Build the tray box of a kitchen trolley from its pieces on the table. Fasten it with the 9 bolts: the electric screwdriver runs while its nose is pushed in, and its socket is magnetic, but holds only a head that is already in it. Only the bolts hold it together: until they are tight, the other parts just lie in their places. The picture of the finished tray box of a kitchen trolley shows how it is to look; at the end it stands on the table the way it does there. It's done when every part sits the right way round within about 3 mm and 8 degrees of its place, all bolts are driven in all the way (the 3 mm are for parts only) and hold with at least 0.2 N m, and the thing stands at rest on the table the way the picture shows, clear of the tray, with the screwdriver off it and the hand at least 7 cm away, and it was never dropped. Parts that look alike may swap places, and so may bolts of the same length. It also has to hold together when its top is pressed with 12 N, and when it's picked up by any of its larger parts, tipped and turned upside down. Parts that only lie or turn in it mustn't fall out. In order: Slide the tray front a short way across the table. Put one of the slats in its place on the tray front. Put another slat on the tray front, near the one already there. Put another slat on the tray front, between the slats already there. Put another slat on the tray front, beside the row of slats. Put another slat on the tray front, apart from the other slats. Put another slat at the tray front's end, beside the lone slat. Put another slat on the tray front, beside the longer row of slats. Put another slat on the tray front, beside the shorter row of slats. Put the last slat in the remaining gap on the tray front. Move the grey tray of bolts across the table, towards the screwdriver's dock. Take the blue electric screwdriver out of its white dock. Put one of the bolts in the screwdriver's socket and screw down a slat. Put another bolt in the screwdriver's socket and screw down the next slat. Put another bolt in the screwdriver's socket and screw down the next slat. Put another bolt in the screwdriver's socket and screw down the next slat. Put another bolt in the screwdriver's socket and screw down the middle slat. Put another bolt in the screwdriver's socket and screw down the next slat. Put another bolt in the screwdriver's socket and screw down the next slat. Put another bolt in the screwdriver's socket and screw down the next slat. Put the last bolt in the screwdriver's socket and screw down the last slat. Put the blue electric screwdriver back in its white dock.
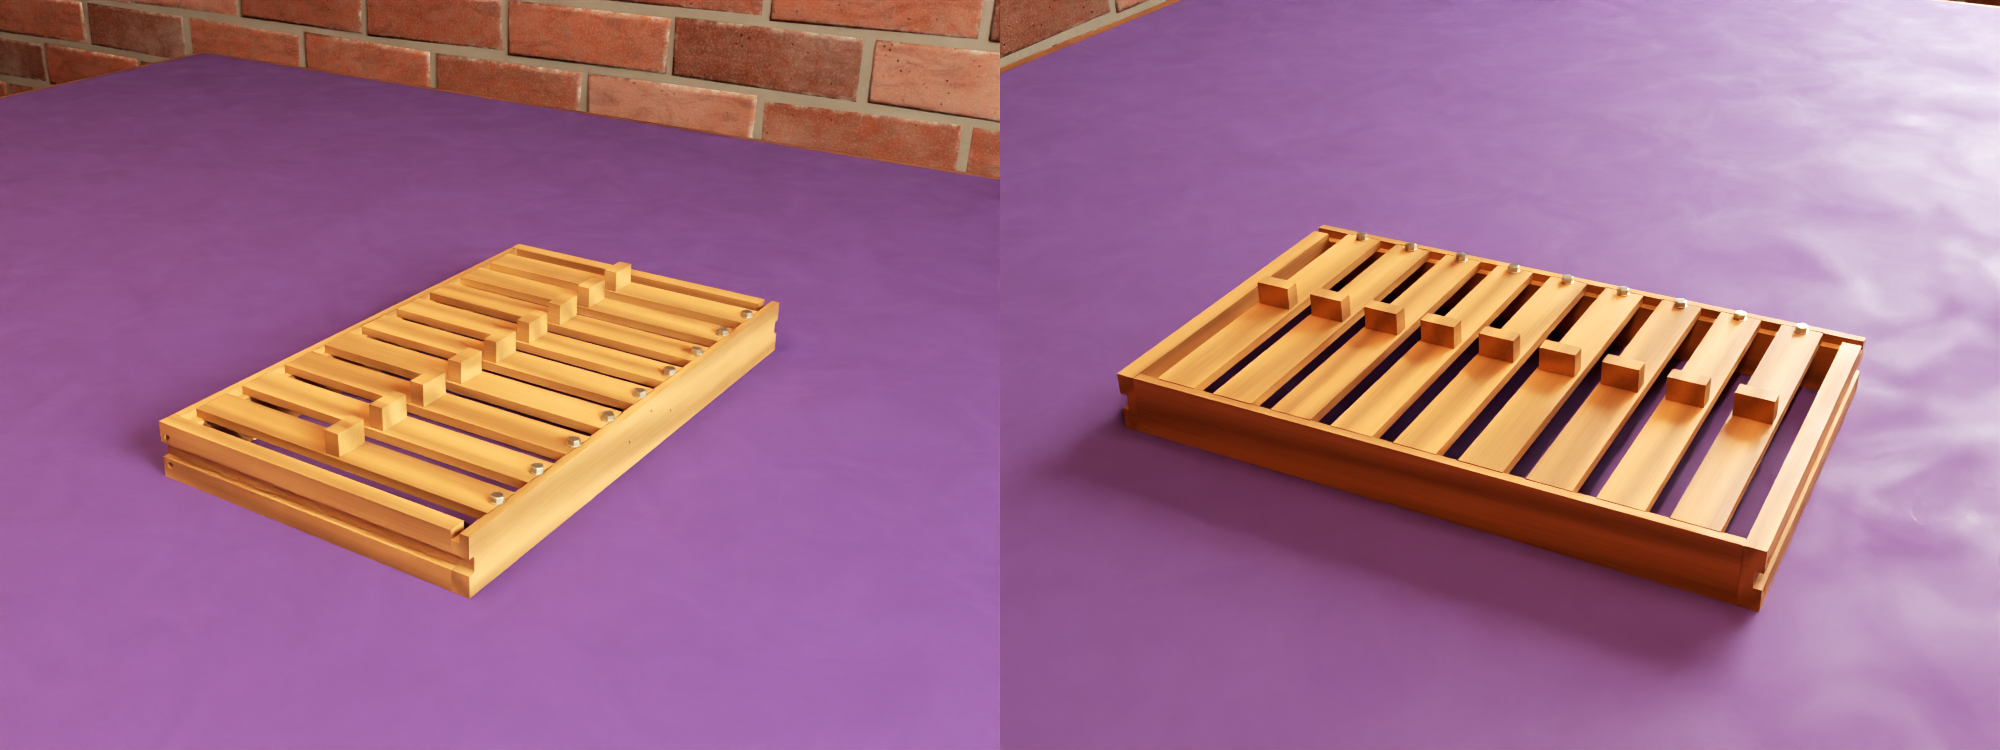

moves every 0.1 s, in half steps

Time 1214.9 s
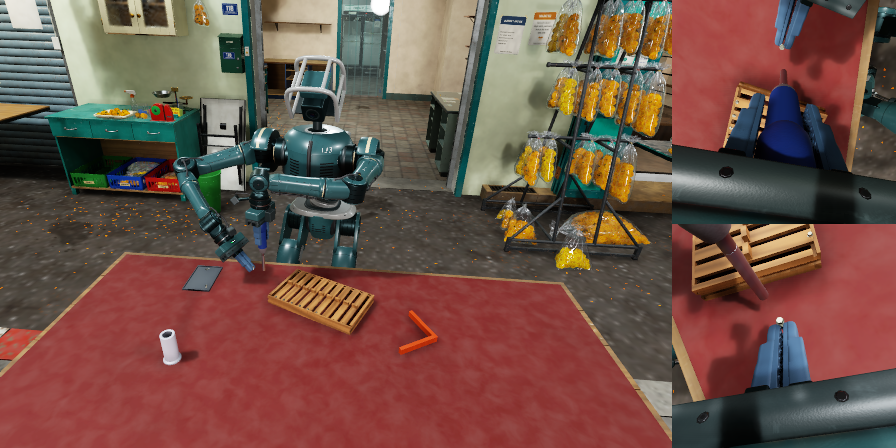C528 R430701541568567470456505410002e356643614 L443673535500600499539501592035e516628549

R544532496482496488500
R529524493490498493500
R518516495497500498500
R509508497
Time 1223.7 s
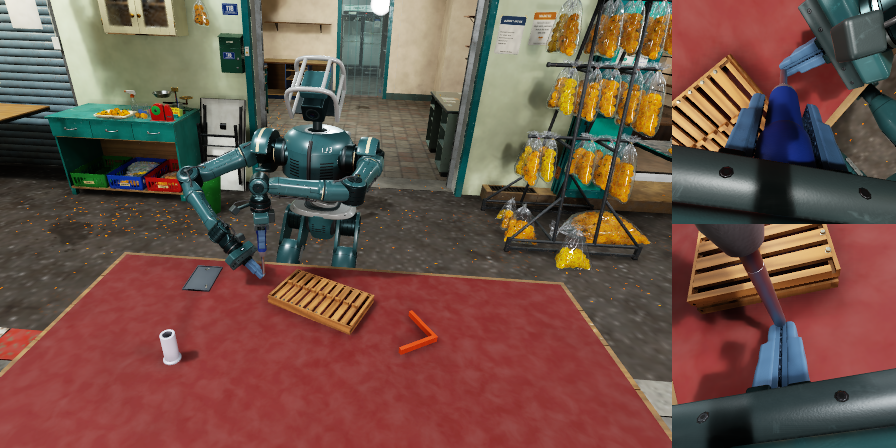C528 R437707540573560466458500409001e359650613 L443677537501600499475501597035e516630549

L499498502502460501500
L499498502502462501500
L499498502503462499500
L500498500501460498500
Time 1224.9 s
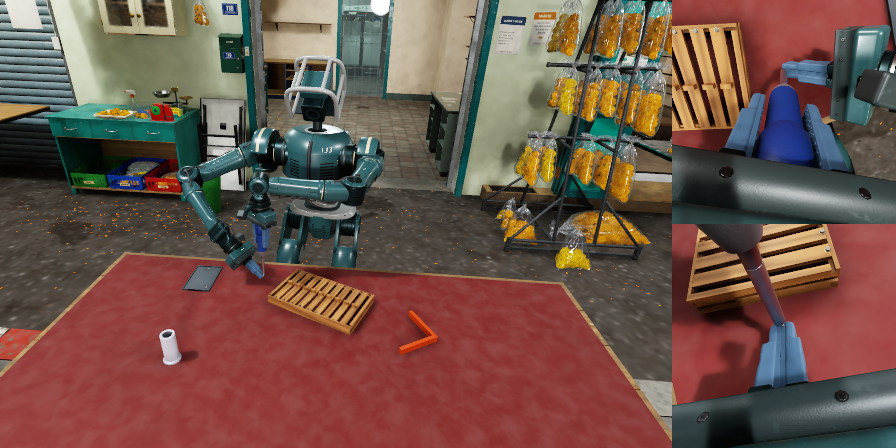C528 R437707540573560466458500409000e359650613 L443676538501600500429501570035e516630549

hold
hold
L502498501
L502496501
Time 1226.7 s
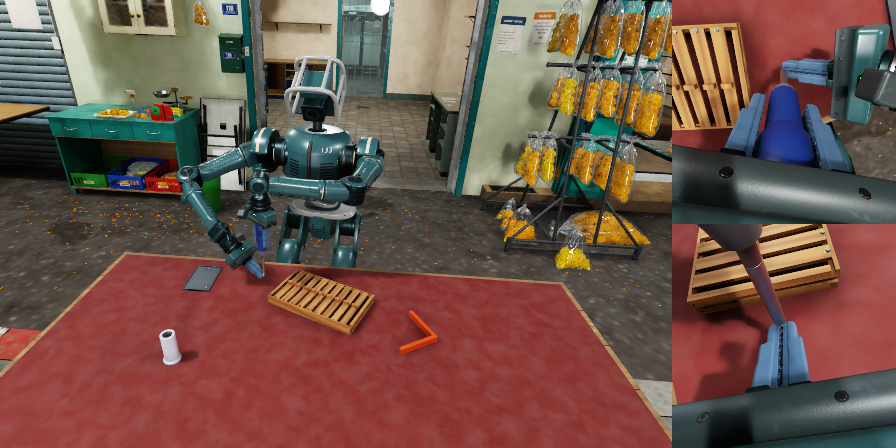C528 R437707540573559466458500409001e359650613 L443676538501600500429500571035e516630549

hold
hold
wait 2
R500500500500500500515
R500502500500500500508 L499498502
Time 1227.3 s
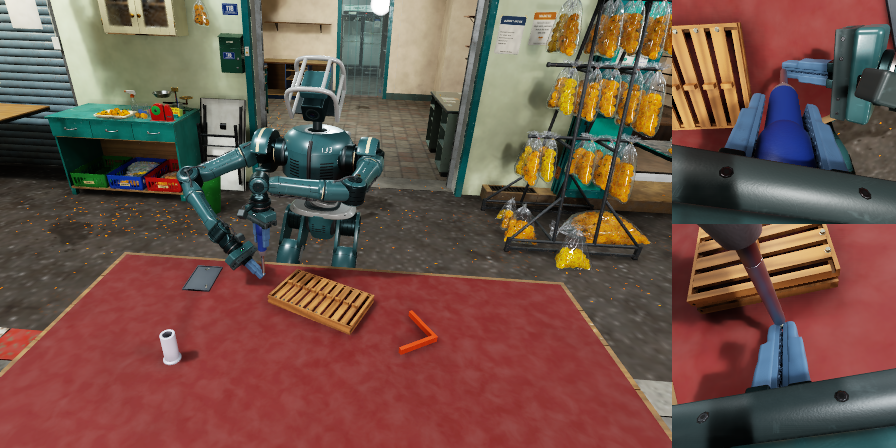C528 R437707540573559466458500409002e359650613 L443676538501600500429500571035e516630549

L499500502
L499502502
hold
L500496500
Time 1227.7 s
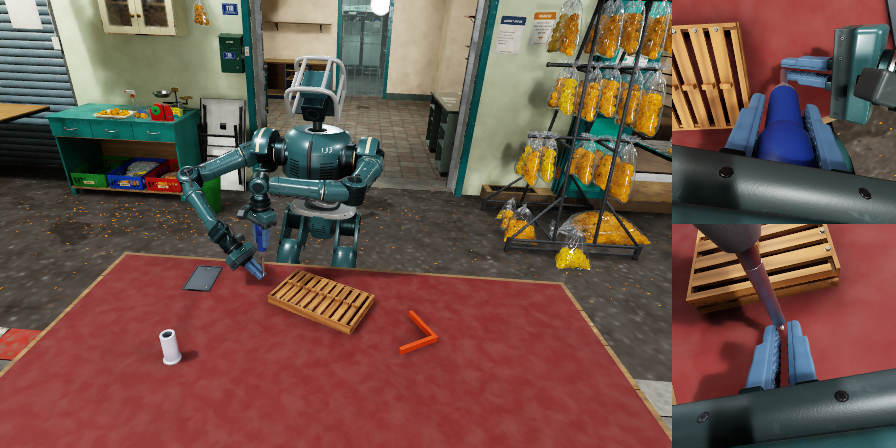C528 R437707540573560466458500409008e359650613 L443676538501600500429501571035e516630549

L500490500
L500482500
L499476502
L505480496
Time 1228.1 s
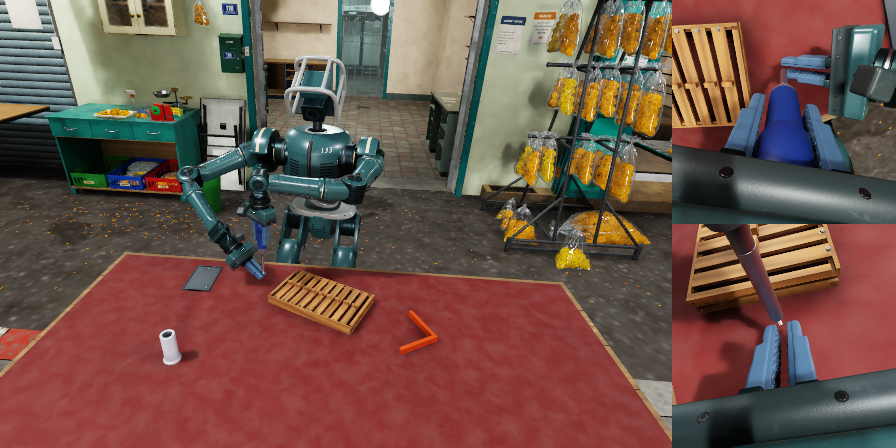C528 R437707540573560466458500409008e359650613 L443673538501600500429500571035e515628549

R500498500500500500492 L513488487
R506494499 L530494474
R512488496 L546494464
R528482490500502500500 L561496452
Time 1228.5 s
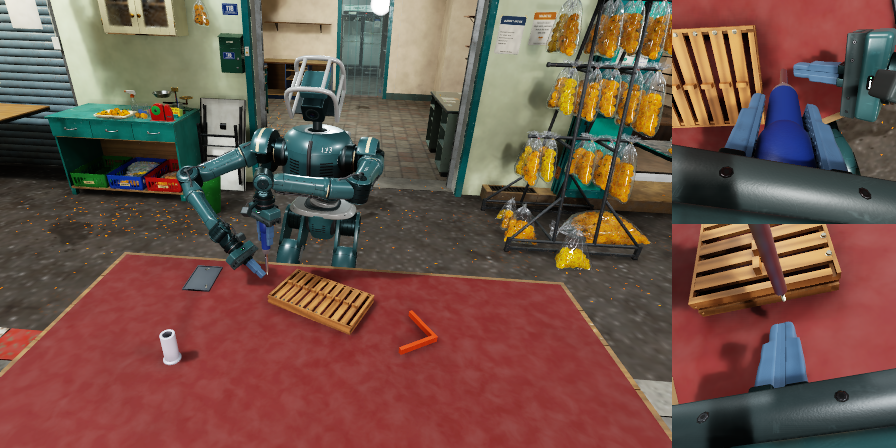C528 R438706540573559466458500409000e359649612 L449672533501600500429501571035e521628547

R547480481502504501500 L570500444
R566482475502506501500 L573502439
R579486469500508500500 L574502437
R587492468499508502500 L576500438
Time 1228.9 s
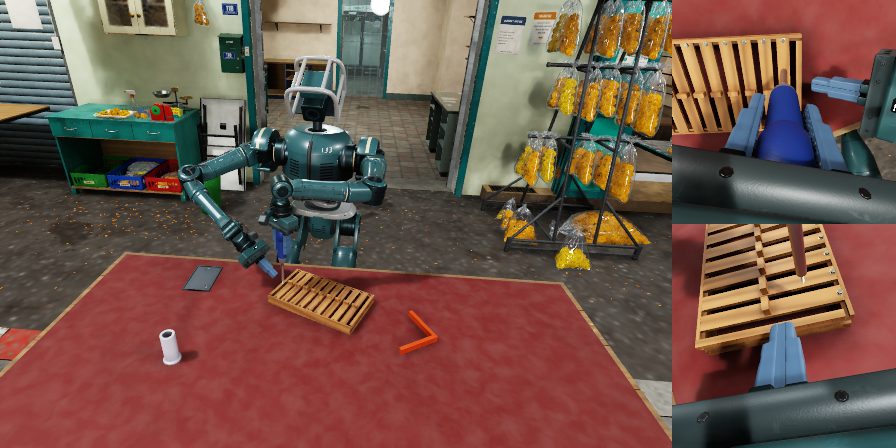C528 R451702535571560463454500411000e365644600 L464672520501600500429500571035e533628546

R591494463499508502500e580424400 L576496438
R586496466502506501500e607392396 L568496442
R570496472503506499500 L557496452e528498502
R557494473500506500500 L547496459498500499500
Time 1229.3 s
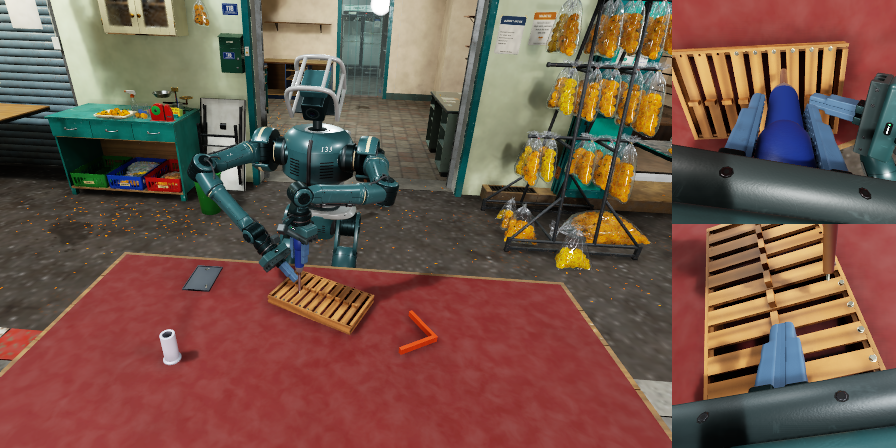C528 R470701528569560460450500413000e386624580 L479671508501600500429500571035e541628546

R560502473499506502500 L549504461
R575498469500508500500 L558502450
R584492465500508500500 L566502446
R583496467501508503500 L564506449
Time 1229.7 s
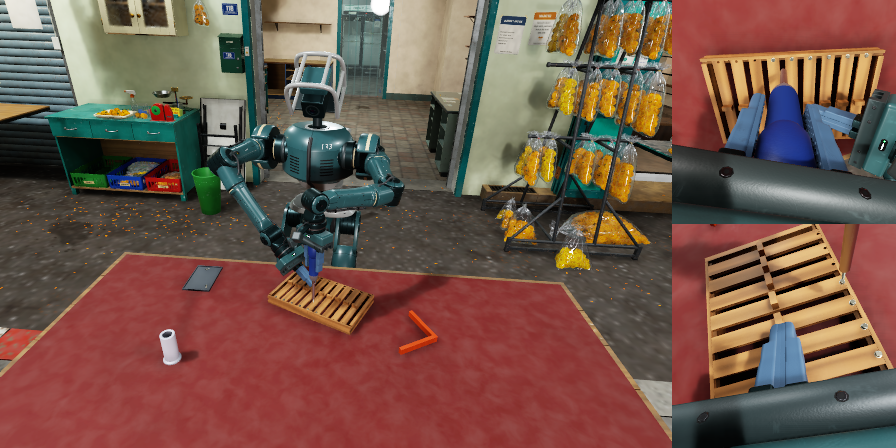C528 R485701521567560457446500416000e408617572 L491673498501600500429501571035e546628546

R571502471501506503500 L549514461
R555506477500504500500 L534518475
R533510486500504500500 L519520486
R516512494 L506514495
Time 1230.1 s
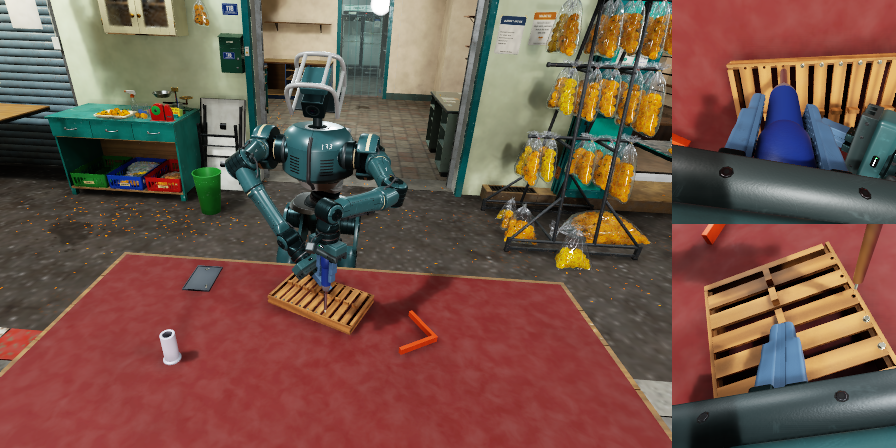C528 R497702516565561455443500418000e422618570 L499677492501600500429501571035e548629546

R505508496 L500506500
hold
hold
L500498500
hold
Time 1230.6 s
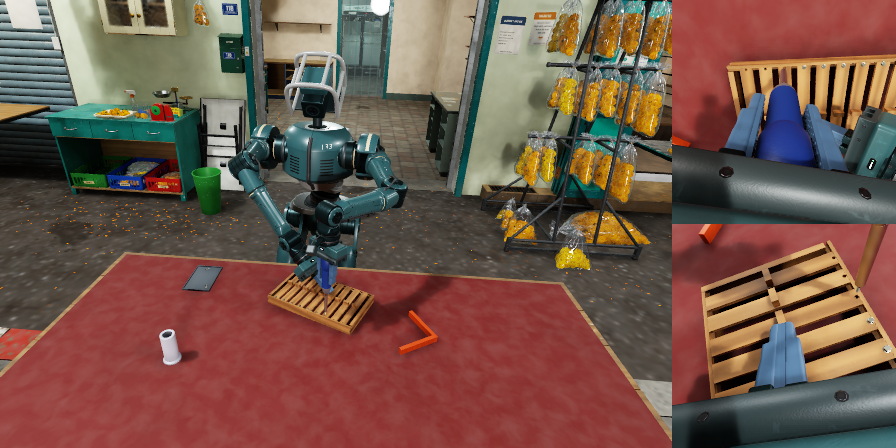C528 R498703516565561454443499418000e423619570 L499678491501600500429501571035e548630547

hold
hold
hold
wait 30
L499500502
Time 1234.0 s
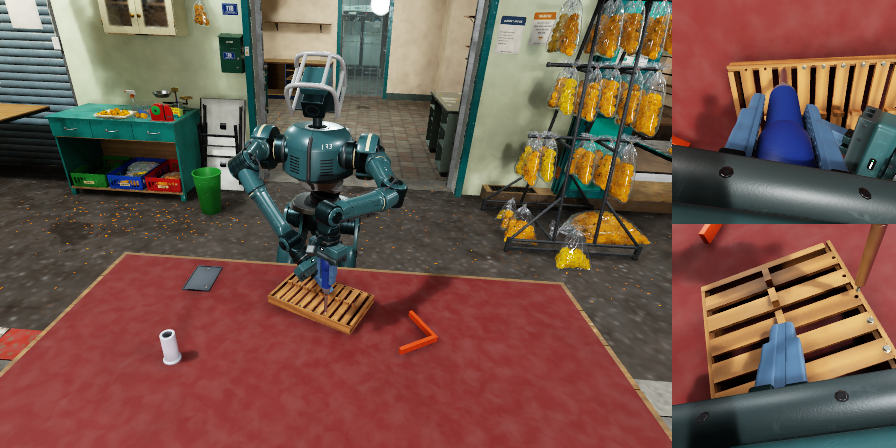C528 R498703516565561454443499418000e423619570 L499678492501600500429501571035e548630547

L499502502
L499504502
L499506502
L500504500
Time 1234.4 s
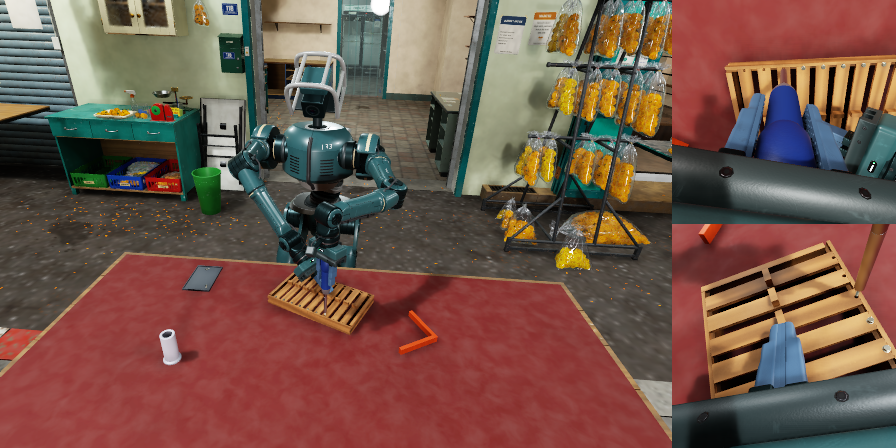C528 R498703516565561454443499418000e423619570 L499679492501600500429501571035e548630547

L500502500
L500502500
hold
L500500500
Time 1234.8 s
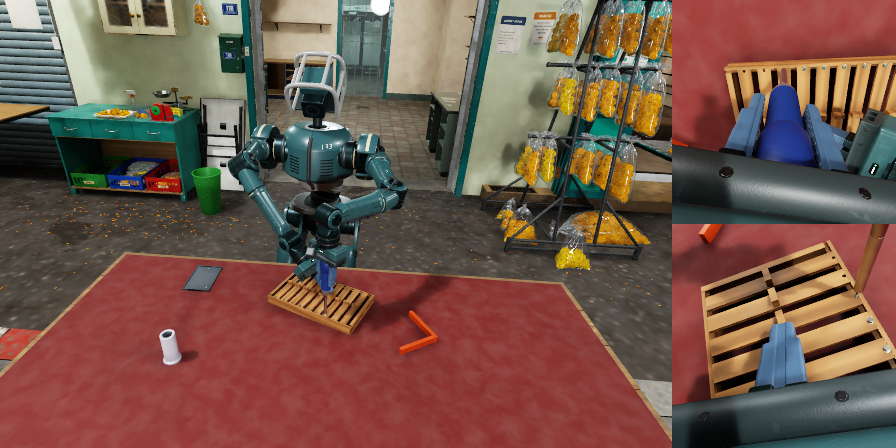C528 R498703516565561454443499418000e423619570 L499680492501600500429501571035e548631547

L500500500
hold
L499502502
L499502502
